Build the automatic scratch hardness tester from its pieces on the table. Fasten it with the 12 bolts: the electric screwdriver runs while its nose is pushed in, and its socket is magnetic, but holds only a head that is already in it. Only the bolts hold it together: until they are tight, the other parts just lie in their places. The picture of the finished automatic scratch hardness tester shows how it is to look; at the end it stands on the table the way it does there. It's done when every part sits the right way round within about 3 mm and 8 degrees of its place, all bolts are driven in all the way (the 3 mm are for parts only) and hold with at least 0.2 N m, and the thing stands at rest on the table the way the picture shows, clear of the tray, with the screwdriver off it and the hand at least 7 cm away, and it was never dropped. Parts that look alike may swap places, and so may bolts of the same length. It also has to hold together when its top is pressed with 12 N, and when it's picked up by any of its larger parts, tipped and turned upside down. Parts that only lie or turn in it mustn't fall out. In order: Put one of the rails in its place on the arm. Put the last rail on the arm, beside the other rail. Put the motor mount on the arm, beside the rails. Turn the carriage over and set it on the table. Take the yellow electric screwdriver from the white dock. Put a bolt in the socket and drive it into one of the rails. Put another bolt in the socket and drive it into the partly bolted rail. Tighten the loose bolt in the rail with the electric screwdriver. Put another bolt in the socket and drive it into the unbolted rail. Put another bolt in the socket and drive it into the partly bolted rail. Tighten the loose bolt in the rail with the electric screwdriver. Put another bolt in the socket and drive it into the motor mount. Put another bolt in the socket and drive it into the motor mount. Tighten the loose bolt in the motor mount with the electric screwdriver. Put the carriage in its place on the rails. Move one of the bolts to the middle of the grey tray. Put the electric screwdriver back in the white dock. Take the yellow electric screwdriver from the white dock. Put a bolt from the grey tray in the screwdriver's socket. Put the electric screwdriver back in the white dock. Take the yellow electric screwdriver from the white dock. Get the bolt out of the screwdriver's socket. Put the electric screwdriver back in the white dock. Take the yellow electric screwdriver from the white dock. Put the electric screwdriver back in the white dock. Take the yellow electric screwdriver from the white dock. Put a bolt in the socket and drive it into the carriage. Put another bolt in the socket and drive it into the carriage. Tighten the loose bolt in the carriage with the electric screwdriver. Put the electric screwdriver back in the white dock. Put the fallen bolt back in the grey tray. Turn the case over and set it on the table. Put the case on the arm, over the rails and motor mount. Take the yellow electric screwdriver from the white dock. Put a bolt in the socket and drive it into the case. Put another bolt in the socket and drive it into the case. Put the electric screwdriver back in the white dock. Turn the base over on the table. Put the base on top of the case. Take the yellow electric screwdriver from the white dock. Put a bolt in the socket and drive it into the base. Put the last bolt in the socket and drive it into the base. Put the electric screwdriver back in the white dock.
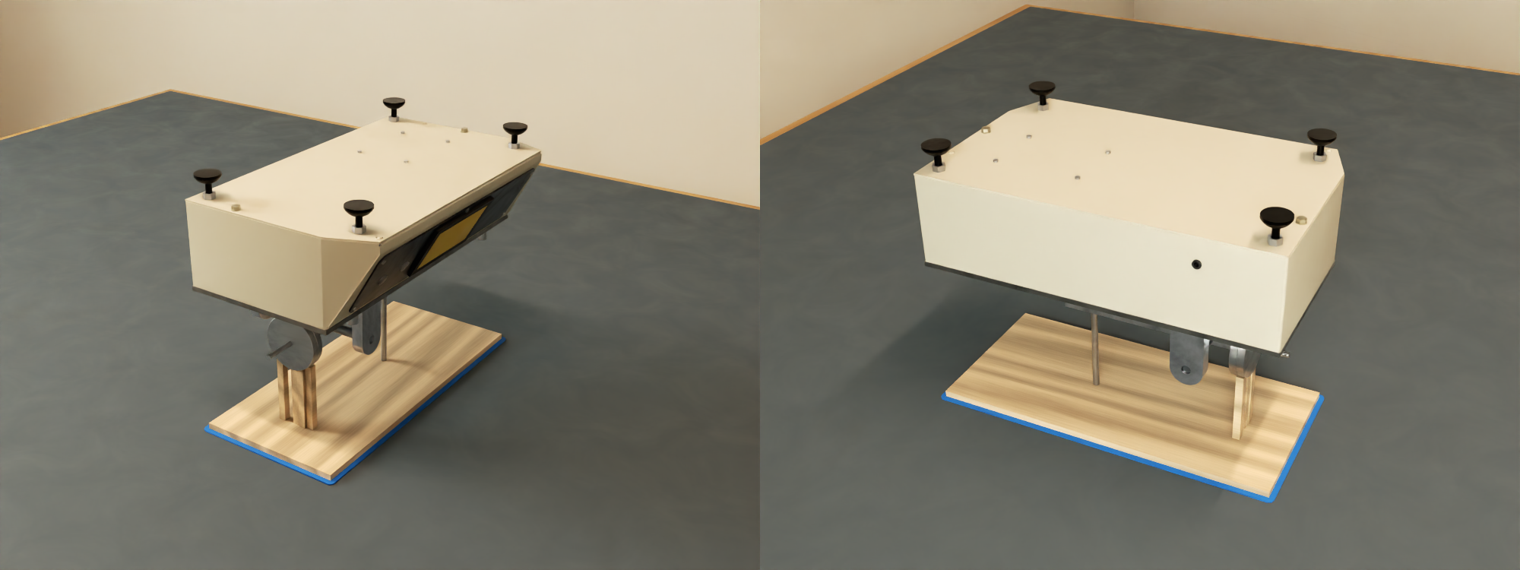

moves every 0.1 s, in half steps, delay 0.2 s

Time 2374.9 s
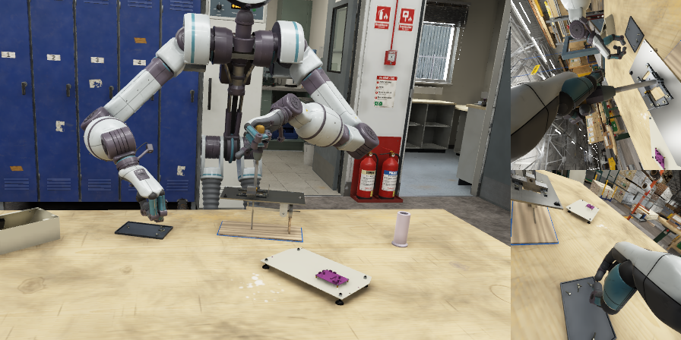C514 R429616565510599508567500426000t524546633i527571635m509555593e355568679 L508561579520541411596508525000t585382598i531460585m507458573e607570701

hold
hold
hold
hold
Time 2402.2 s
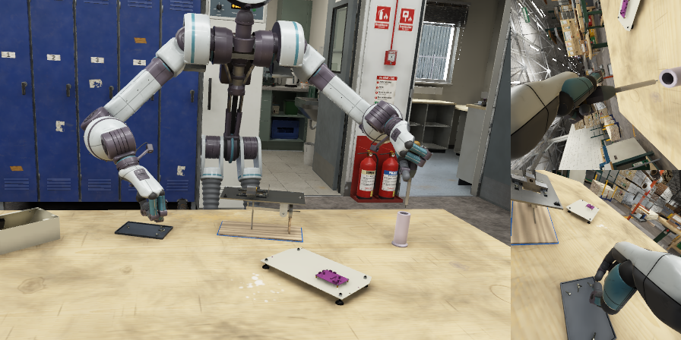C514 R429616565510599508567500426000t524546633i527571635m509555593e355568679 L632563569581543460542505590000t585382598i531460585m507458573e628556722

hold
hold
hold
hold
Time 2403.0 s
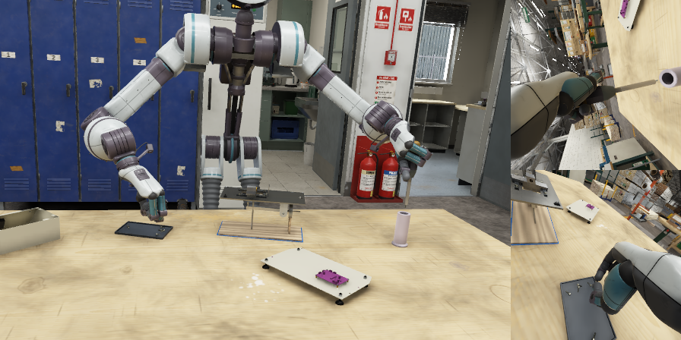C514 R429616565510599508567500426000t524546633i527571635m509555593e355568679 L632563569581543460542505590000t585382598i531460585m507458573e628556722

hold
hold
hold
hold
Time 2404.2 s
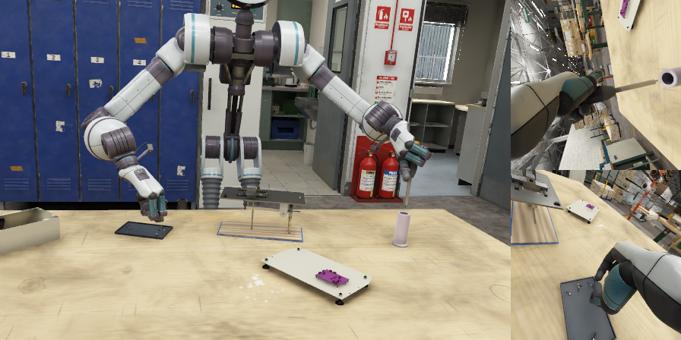C514 R429616565510599508567500426000t524546633i527571635m509555593e355568679 L632563569581543460542505590000t585382598i531460585m507458573e628556722

hold
hold
hold
hold
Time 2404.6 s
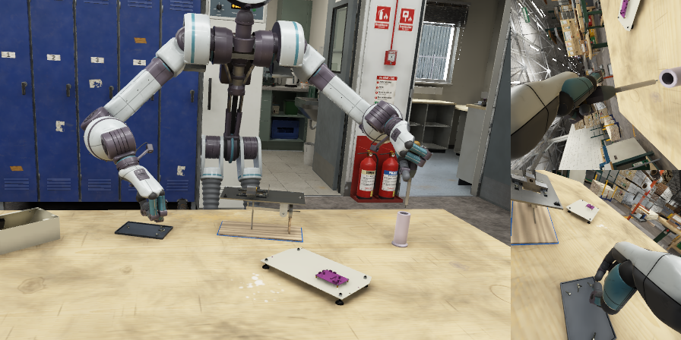C514 R429616565510599508567500426000t524546633i527571635m509555593e355568679 L632563569581543460542505590000t585382598i531460585m507458573e628556722

hold
hold
hold
hold
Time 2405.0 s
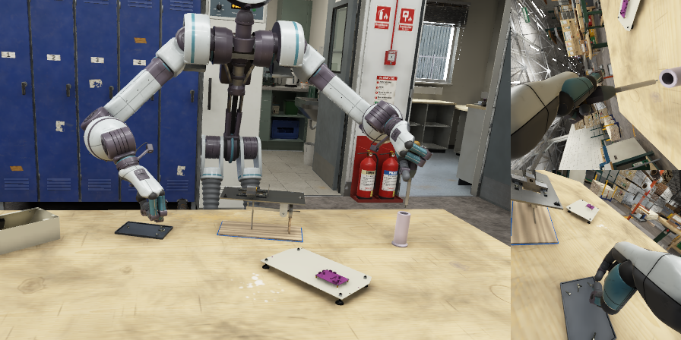C514 R429616565510599508567500426000t524546633i527571635m509555593e355568679 L632563569581543460542505590000t585382598i531460585m507458573e628556722

hold
hold
hold
hold
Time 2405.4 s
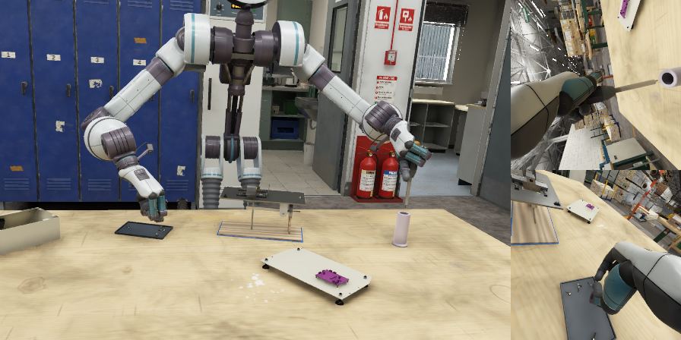C514 R429616565510599508567500426000t524546633i527571635m509555593e355568679 L632563569581543460542505590000t585382598i531460585m507458573e628556722

hold
hold
hold
hold
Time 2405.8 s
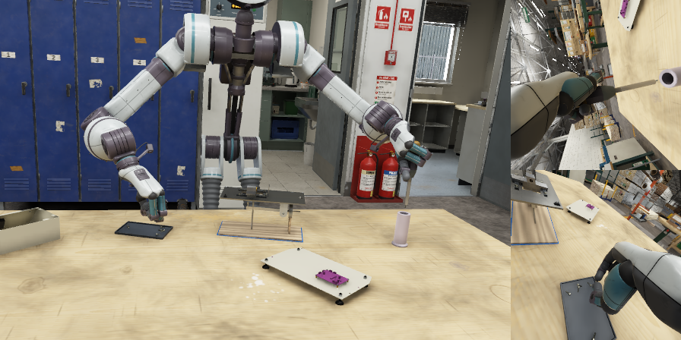C514 R429616565510599508567500426000t524546633i527571635m509555593e355568679 L632563569581543460542505590000t585382598i531460585m507458573e628556722

hold
hold
hold
hold
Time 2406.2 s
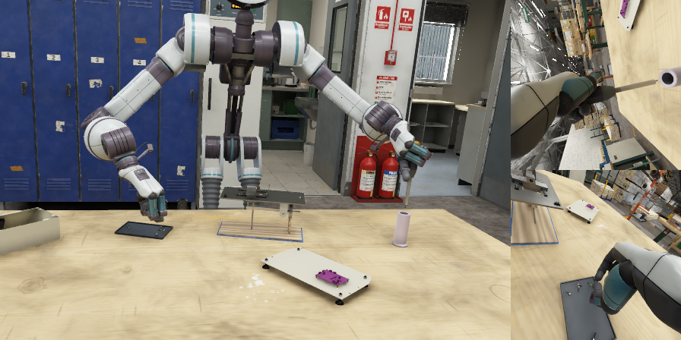C514 R429616565510599508567500426000t524546633i527571635m509555593e355568679 L632563569581543460542505590000t585382598i531460585m507458573e628556722

hold
hold
hold
hold
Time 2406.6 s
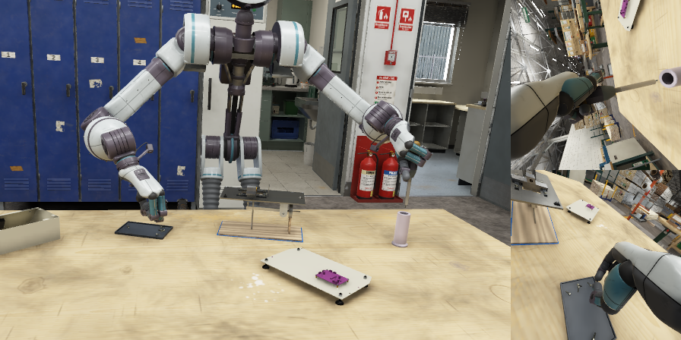C514 R429616565510599508567500426000t524546633i527571635m509555593e355568679 L632563569581543460542505590000t585382598i531460585m507458573e628556722

hold
hold
hold
hold
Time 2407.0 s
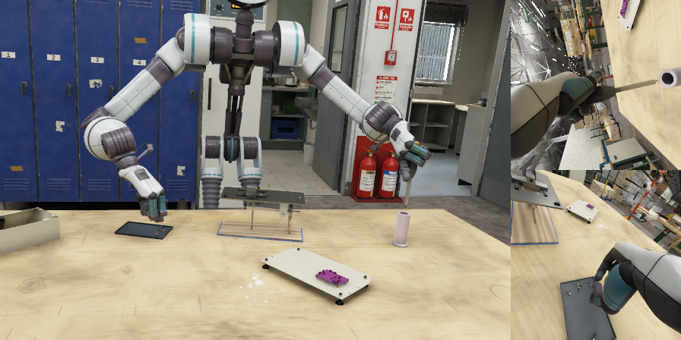C514 R429616565510599508567500426000t524546633i527571635m509555593e355568679 L632563569581543460542505590000t585382598i531460585m507458573e628556722

hold
hold
hold
hold
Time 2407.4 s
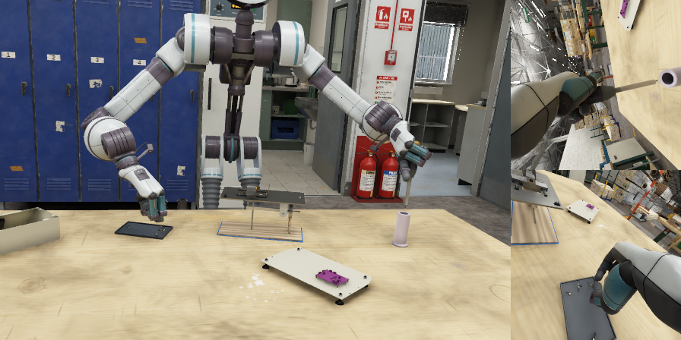C514 R429616565510599508567500426000t524546633i527571635m509555593e355568679 L632563569581543460542505590000t585382598i531460585m507458573e628556722

hold
hold
hold
hold
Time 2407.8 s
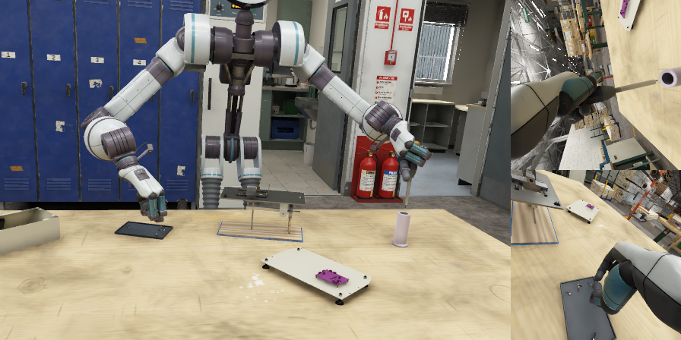C514 R429616565510599508567500426000t524546633i527571635m509555593e355568679 L632563569581543460542505590000t585382598i531460585m507458573e628556722

hold
hold
hold
hold
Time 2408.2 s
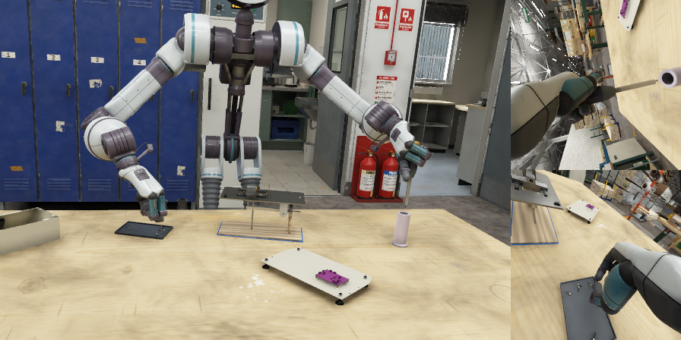C514 R429616565510599508567500426000t524546633i527571635m509555593e355568679 L632563569581543460542505590000t585382598i531460585m507458573e628556722

hold
L500500500
L500506500
L500514500e502500502
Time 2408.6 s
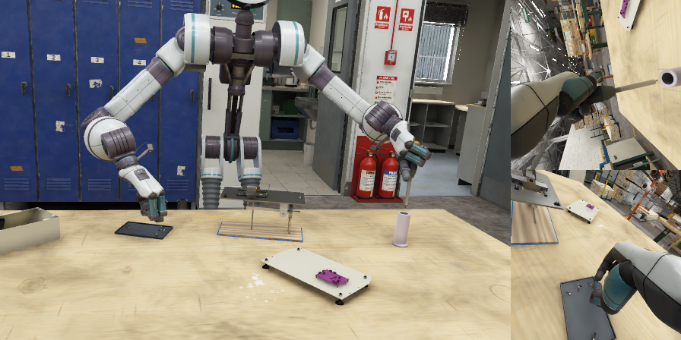C514 R429616565510599508567500426000t524546633i527571635m509555593e355568679 L632563569581543460542505590000t585382598i531460585m507458573e628556722

L500526502
L500536502
L500548502
L498556502
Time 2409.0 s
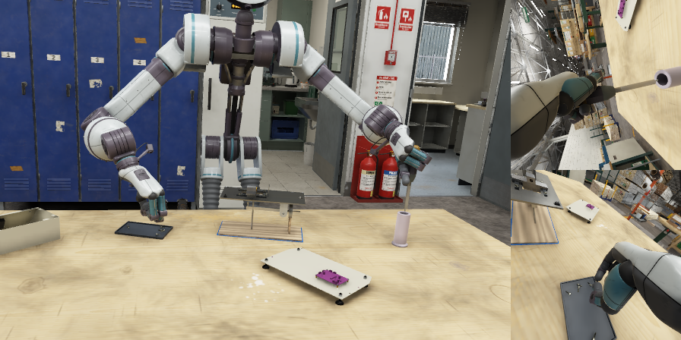C514 R429616565510599508567500426000t524546633i527571635m509555593e355568679 L632567569581543460542505590000t585382598i531460585m507458573e628557723

L498560502
L500558500
L498554500
L498546502
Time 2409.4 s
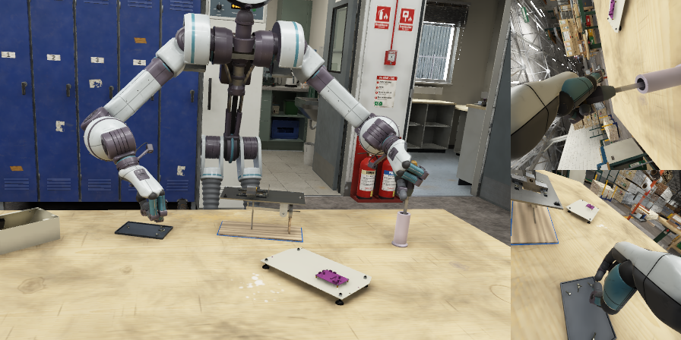C514 R429616565510599508567500426000t524546633i527571635m509555593e355568679 L632579569581543460542505590000t585382598i531460585m507458573e624562725

L500536502
L500528502
L498518500
L500508500
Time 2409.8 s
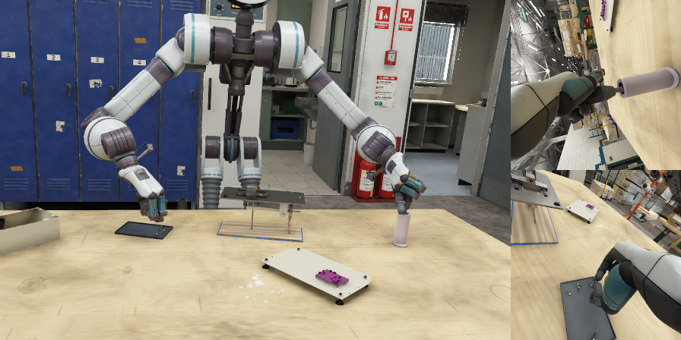C514 R429616565510599508567500426000t524546633i527571635m509555593e355568679 L632588569581543460542505591000t585382598i531460585m507458573e621566726

L500502500502500502500
L500500500
hold
hold
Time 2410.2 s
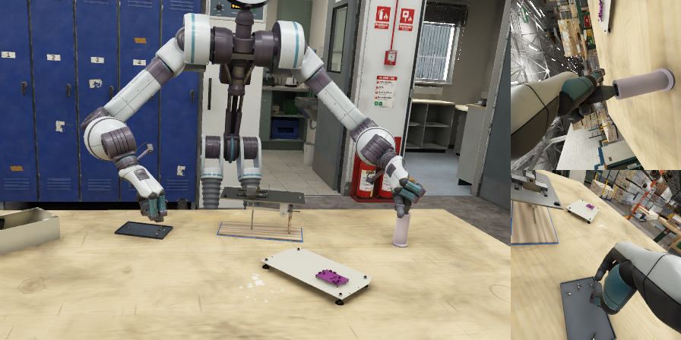C514 R429616565510599508567500426000t524546633i527571635m509555593e355568679 L632590569580544460542505590000t585382598i531460585m507458573e620567726

hold
hold
hold
hold
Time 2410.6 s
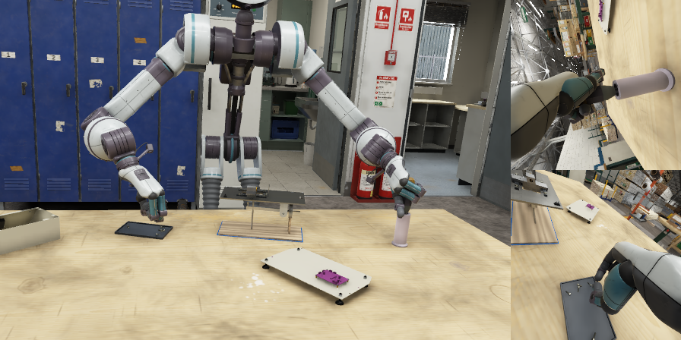C514 R429616565510599508567500426000t524546633i527571635m509555593e355568679 L632590569580544460542505590000t585382598i531460585m507458573e620567726

hold
hold
hold
L500500500
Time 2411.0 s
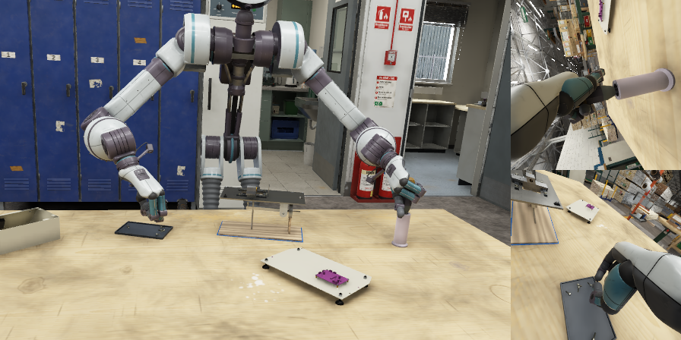C514 R429616565510599508567500426000t524546633i527571635m509555593e355568679 L632590569580544460542505590000t585382598i531460585m507458573e620567726

L500504500
L498506498
L498508500
L500508500
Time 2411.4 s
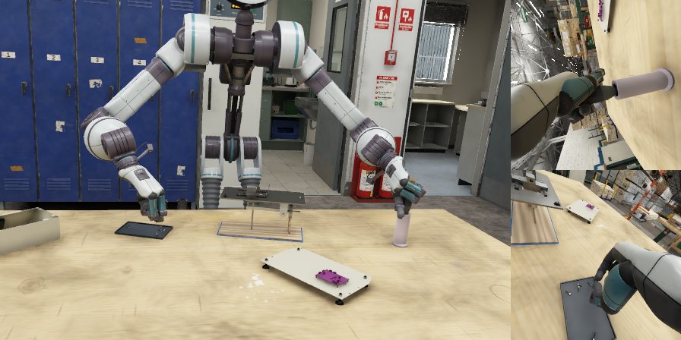C514 R429616565510599508567500426000t524546633i527571635m509555593e355568679 L632591569580544460542505591000t585382598i531460585m507458573e620567726

L500508500
L500508500
L500508500
L500506500
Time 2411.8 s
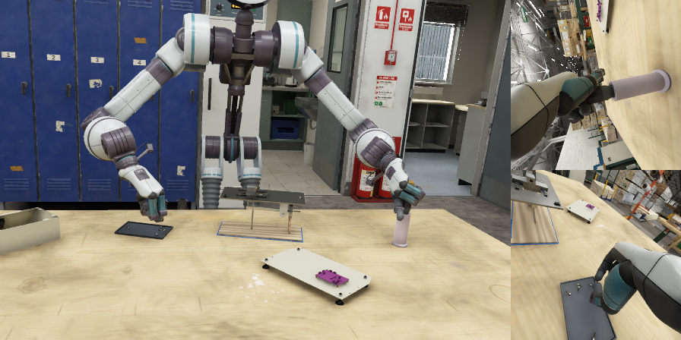C514 R429616565510599508567500426000t524546633i527571635m509555593e355568679 L632592569580544460542505590000t585382598i531460585m507458573e619568726

L500500500
hold
hold
hold
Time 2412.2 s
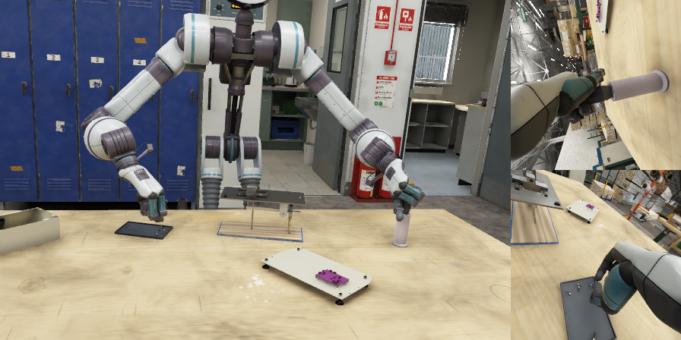C514 R429616565510599508567500426000t524546633i527571635m509555593e355568679 L632593569580545460542505590000t585382598i531460585m507458573e619568726

hold
hold
hold
hold
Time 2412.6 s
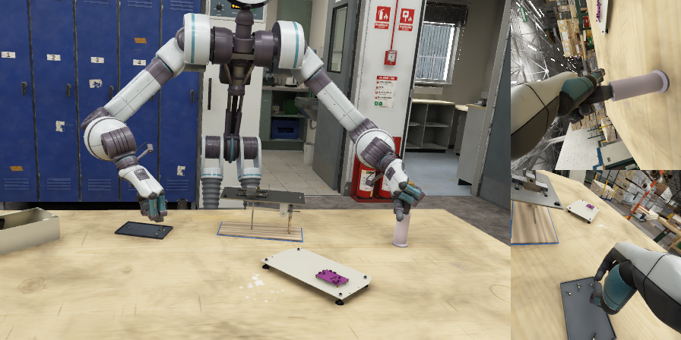C514 R429616565510599508567500426000t524546633i527571635m509555593e355568679 L632593569580544460542505590000t585382598i531460585m507458573e619568726

hold
hold
hold
Li500499496
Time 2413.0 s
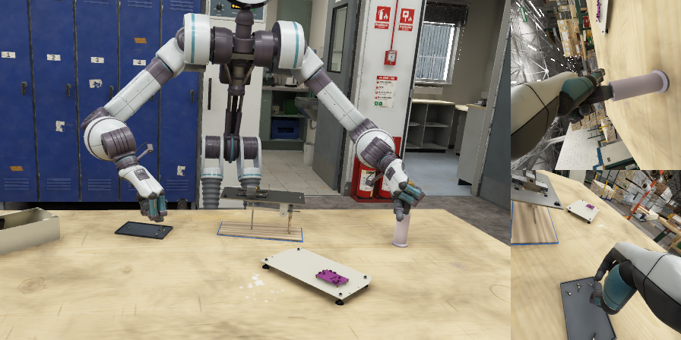C514 R429616565510599508567500426000t524546633i527571635m509555593e355568679 L632593569580545460542505590000t585382598i531460585m507458573e619568726

L502500498498500500500i500491514m500494517
Li500468536m500475547
L500502498i502445542m500445558
Li502448530m500448545
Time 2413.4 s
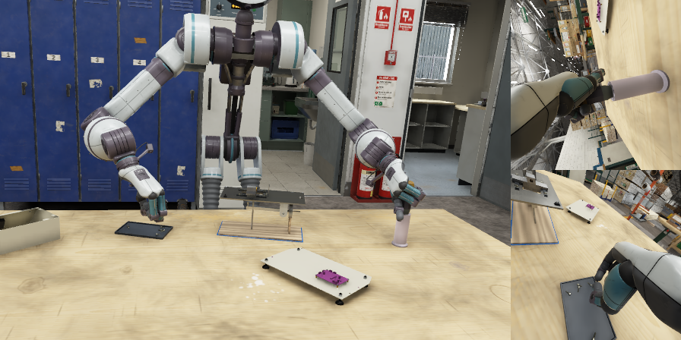C514 R429616565510599508567500426000t524546633i527571635m509555593e355568679 L632593569580544460543505590000t585383598i531457591m507456581e619568726

Li502470511m500459521
L502500500i501486502m500482506
Lt499500500i500496500m500491502
hold
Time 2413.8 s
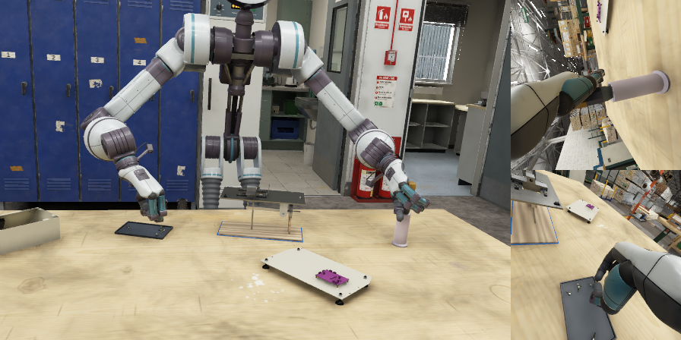C514 R429616565510599508567500426000t524546633i527571635m509555593e355568679 L631593569580544460543505590000t584382598i533403629m507401637e619568726

hold
hold
hold
hold
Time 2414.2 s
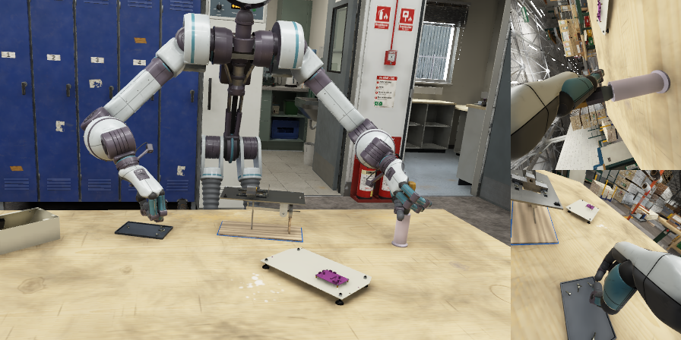C514 R429616565510599508567500426000t524546633i527571635m509555593e355568679 L632593569580544460542505590000t582382598i533400629m507395638e619568726

Lt501501501
hold
hold
hold
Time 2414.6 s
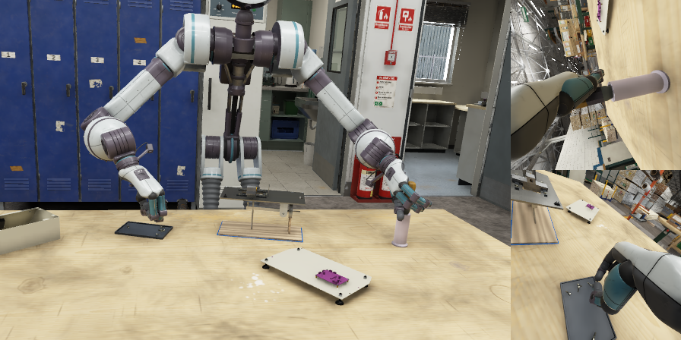C514 R429616565510599508567500426000t524546633i527571635m509555593e355568679 L632593569580544460542505590000t583382599i533400629m507395638e619568726

hold
hold
L500502500
L498502500t500500499
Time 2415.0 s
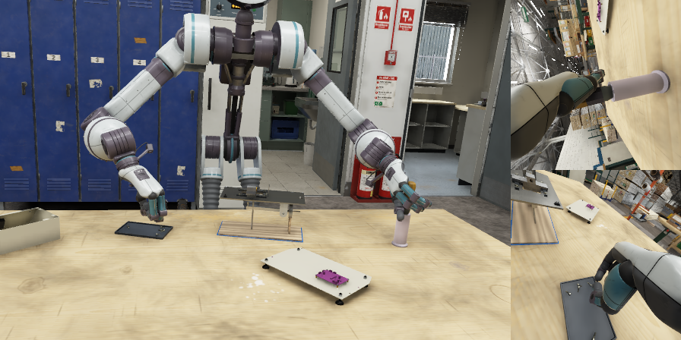C514 R429616565510599508567500426000t524546633i527571635m509555593e355568679 L632593569580544460542505590000t583383599i533400629m507395638e619568726

hold
L496500499
L494500499
L494500499
L494500499
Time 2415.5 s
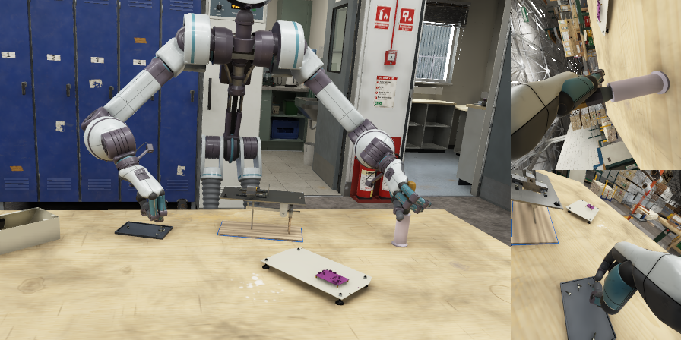C514 R429616565510599508567500426000t524546633i527571635m509555593e355568679 L631593569580544460542505590000t583383598i533400629m507395638e619569726

L492500500
L484500501
L477498502500500498500
L471494504499500496500
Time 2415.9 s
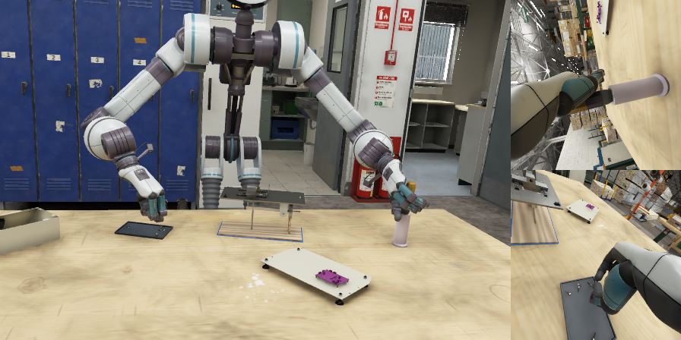C514 R429616565510599508567500426000t524546633i527571635m509555593e355568679 L629593569580544460542505590000t583383598i533400629m507395638e618569726

L465490512495500495500
L458484518493500493500
L457480522494500491500
L468484520493500493500
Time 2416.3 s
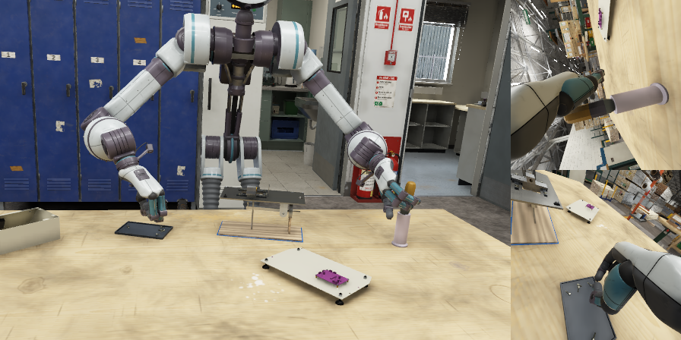C514 R429616565510599508567500426000t524546633i527571635m509555593e355568679 L623592571581541459543506590000t583383598i533400629m507395638e615572727

L479490514495500495500
L491496506
hold
L500500500500500498500
